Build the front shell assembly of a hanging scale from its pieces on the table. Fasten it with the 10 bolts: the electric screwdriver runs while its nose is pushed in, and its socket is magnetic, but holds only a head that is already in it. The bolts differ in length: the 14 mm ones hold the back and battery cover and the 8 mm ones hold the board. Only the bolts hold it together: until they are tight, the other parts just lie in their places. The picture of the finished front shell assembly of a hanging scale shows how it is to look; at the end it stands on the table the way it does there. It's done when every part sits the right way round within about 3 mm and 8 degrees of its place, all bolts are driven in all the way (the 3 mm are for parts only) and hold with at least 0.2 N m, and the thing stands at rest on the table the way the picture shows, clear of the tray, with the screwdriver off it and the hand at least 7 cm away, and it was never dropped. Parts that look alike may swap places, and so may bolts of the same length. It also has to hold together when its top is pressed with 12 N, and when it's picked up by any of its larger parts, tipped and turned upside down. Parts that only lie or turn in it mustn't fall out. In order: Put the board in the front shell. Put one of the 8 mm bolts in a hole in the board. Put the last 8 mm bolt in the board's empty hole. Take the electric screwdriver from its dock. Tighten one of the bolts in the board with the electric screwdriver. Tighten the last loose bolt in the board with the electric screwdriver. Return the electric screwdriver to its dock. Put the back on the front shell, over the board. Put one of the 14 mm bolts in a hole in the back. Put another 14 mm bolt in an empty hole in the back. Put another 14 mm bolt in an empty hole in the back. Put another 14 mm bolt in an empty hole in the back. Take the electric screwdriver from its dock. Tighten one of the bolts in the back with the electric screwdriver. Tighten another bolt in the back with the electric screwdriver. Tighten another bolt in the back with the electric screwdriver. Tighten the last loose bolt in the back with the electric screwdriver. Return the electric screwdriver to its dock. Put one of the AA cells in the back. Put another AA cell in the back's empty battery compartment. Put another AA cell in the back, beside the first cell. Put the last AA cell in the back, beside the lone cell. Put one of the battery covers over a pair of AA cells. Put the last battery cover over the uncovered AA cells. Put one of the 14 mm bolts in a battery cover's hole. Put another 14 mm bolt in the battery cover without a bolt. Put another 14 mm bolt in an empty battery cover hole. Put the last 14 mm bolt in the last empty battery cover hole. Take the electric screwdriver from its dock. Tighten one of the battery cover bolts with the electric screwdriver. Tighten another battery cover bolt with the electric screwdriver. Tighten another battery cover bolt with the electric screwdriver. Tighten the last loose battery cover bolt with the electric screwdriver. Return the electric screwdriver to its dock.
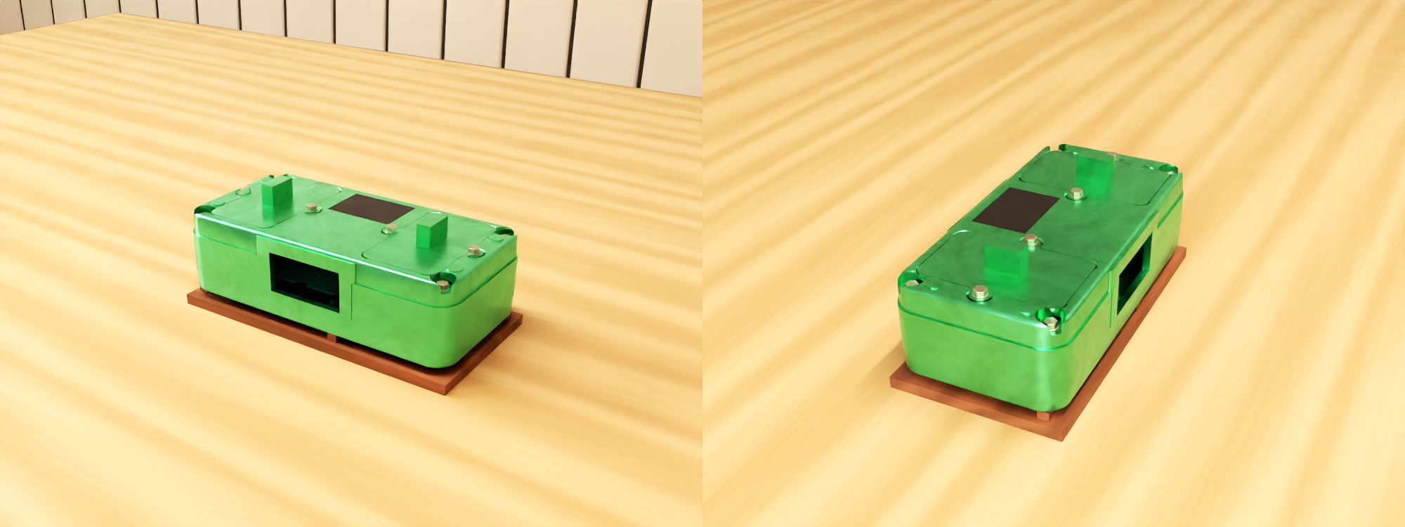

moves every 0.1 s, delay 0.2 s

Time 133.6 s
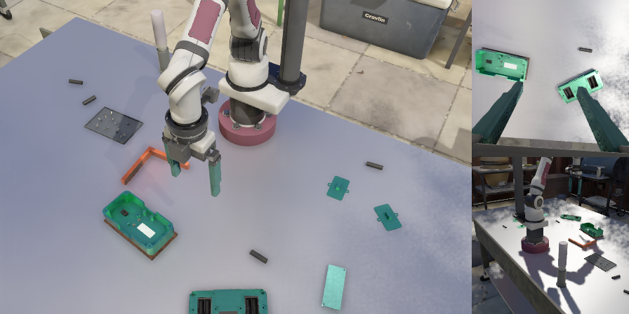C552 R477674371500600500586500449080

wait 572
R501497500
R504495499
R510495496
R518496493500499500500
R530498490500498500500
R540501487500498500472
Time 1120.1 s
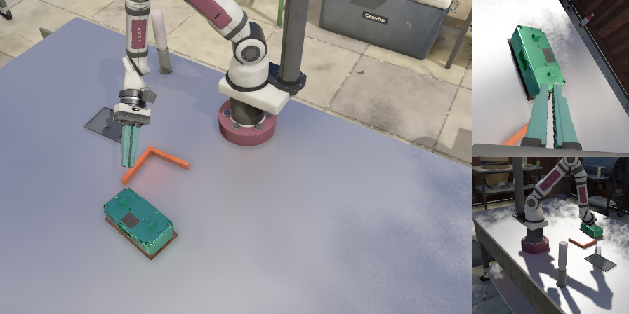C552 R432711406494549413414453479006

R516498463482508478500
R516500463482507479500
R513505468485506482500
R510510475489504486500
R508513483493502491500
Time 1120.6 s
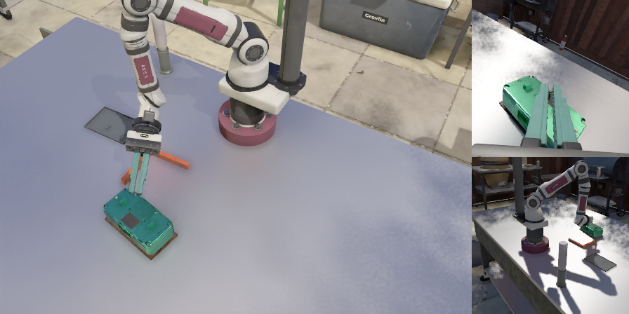C552 R440710386493523403401488504006

R504516490496500495500
R502515495498500498500
R501512498
R500508500
hold
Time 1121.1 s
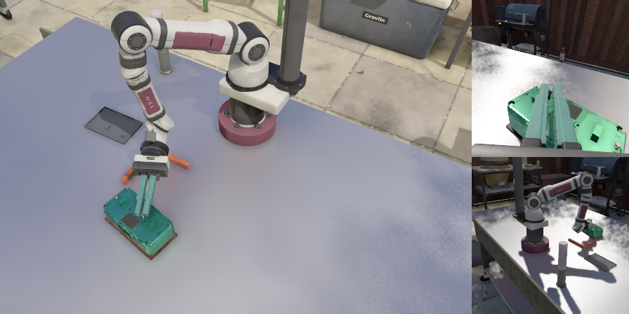C552 R442717379493514401400500507006

hold
hold
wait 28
R500501500
R500502500
R500503500
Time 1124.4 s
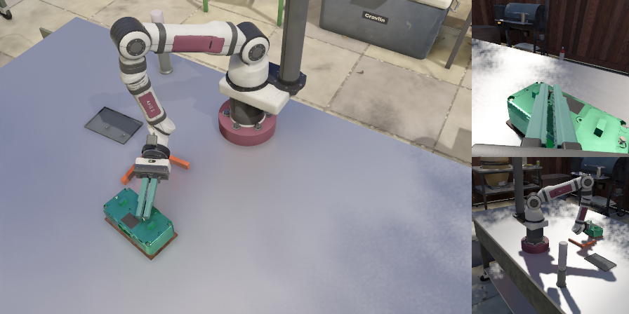C552 R442719379493515401400500507006

R500503500
R500502500
R500502500
R500502500
hold
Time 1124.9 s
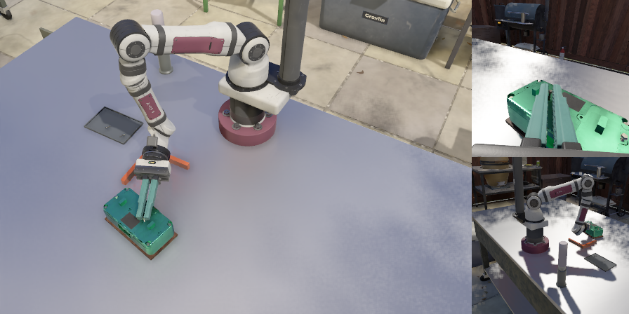C552 R442720379493515401400500507006

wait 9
R500501500
R500502501
R500502501
R500502500
R500503500
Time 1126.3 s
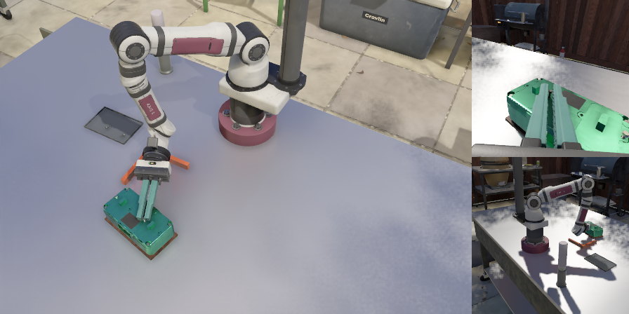C552 R442721379493515401400500507006

R500503500
hold
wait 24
R500500500500500500504
hold
hold
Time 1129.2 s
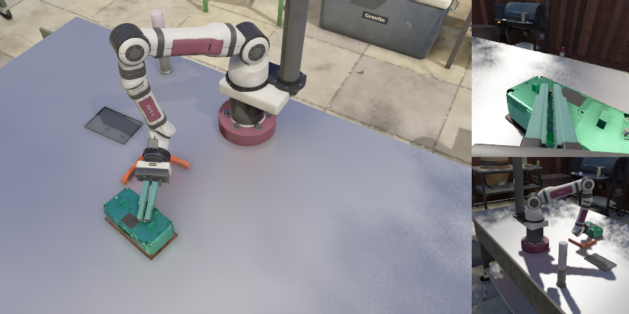C552 R442722379493515401400500507006

hold
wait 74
R500499500
R500496500
R500492500
R499486500
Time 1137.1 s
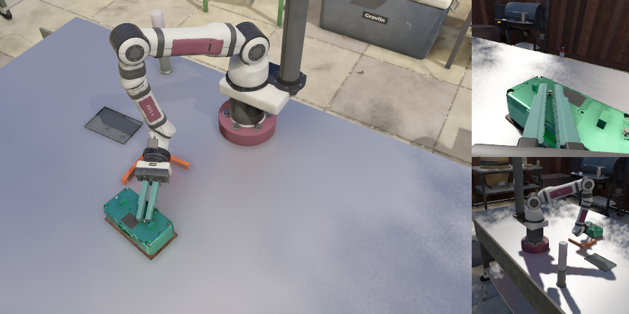C552 R442722379493515401400500507010

R494481503502500498500
R485480511506500496500
R476484519509501493500
R472493526514503490500
R471500532517504488500
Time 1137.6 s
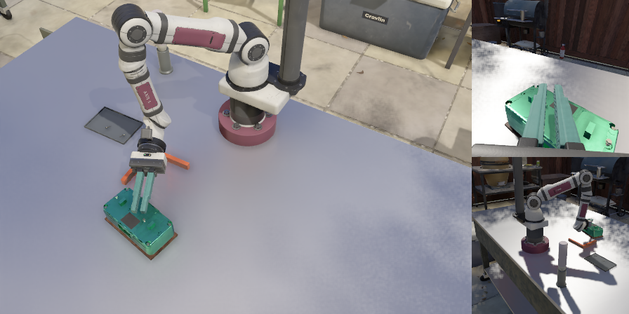C552 R438713383493521402400504508010

R471503536518504487500
R472504538519505487500
R474505538519507488500
R476505539519507489500
R478505539519507489500
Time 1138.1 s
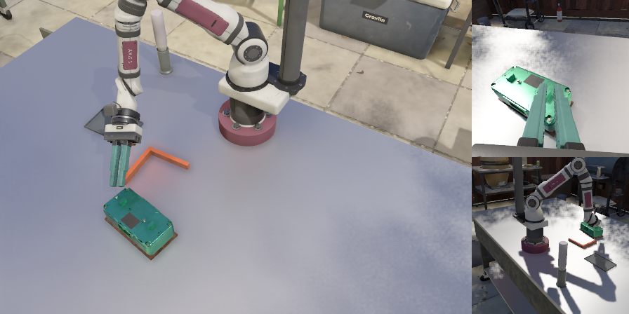C552 R423714401494551414404522520010

R479506539519508490500
R481506540519509491500
R482506541520510491500
R482506542520510492500
R483506543520510493500
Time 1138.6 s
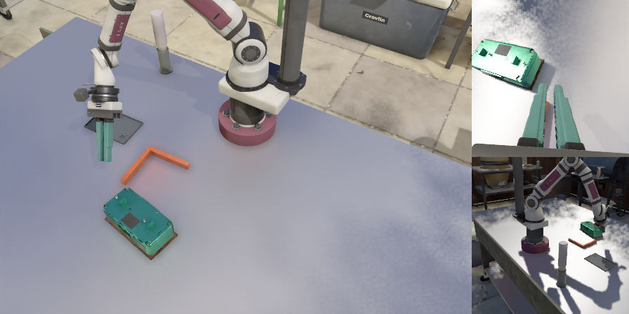C552 R411716423496578437414529542010

R485507546521511493500
R486508549522513493500
R488509551523513494500
R492510549522513495500
R496511543519511496500
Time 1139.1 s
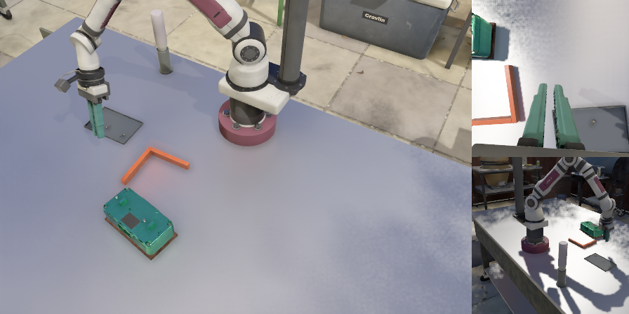C552 R402720448497596471430519569010

R499511535515509497500
R501512526511506499500
R501513518507503499500
R502512511504501499500
R502510506
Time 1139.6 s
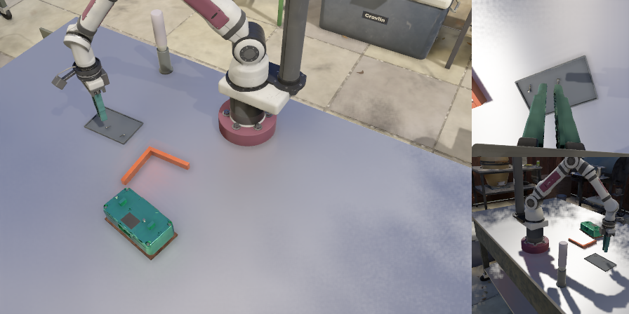C552 R401725467499600497443502582010

R501507503502500500500
R500505501
hold
hold
hold
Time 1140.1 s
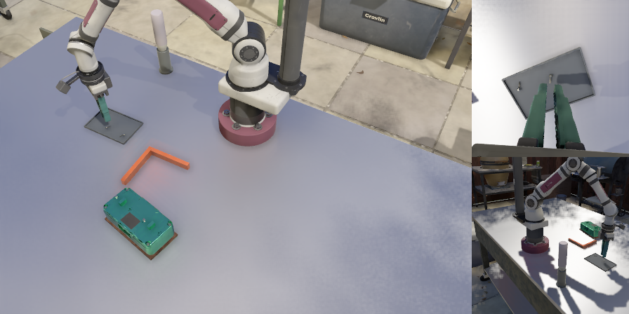C552 R401729470500600500444500583010

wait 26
R500501500
R498504499
R497508498500499500500
R496511497
R495512496500498501500
R495510497
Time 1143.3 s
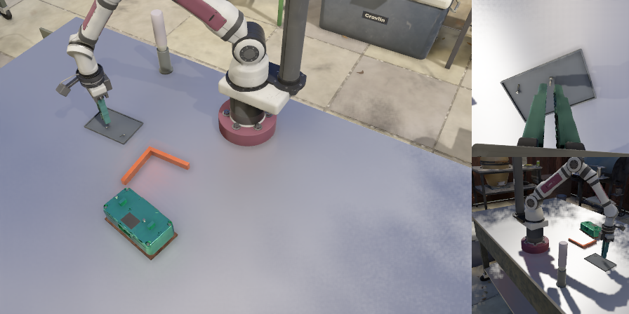C552 R400732469500600500443500582010

R497508498
R498506499
R498505500
R499504500
R500503500
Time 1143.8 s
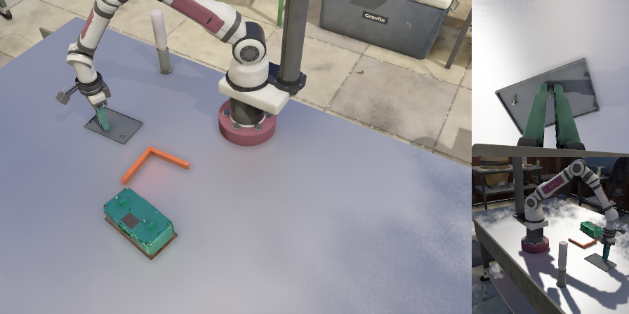C552 R398737468500600500442499581010

hold
R500502500
R500502500
hold
R500501500
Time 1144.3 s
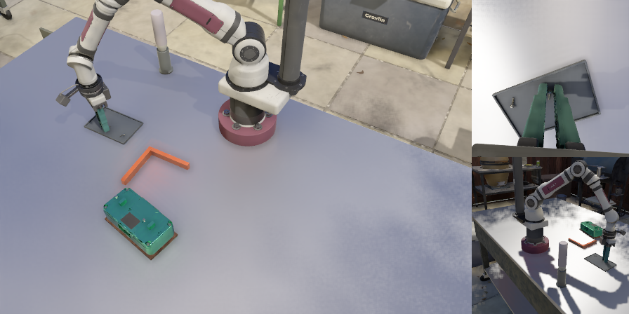C552 R398738468499600500442499581010

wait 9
R500501500500499500497
hold
hold
R500501500500500500497
hold
hold
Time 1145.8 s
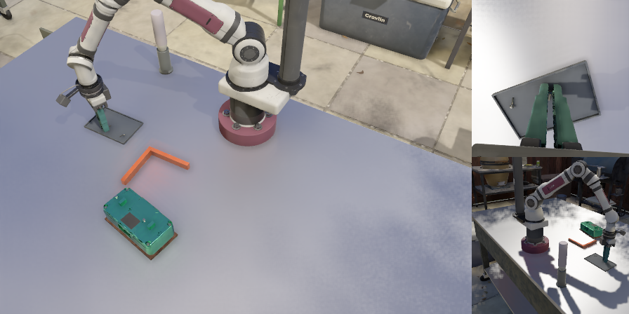C552 R398738468500600500441500581006

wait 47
R500498500
R500495500
R500488500500498500500
R500482499501495499500
R501479498504489499500
R502479496507481498500
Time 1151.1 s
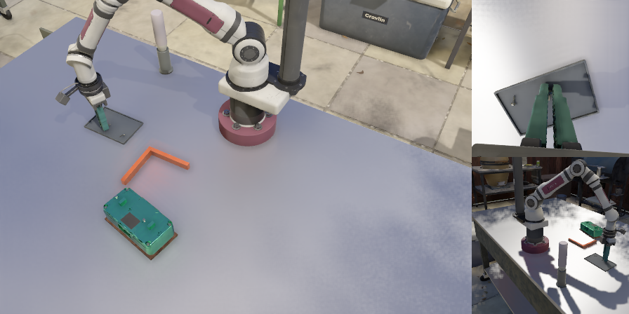C552 R398734468500600500439500580006

R502481494508475497500
R503483493508473497500
R504486492507472496500
R504489491507472495500
R504490489507472495500
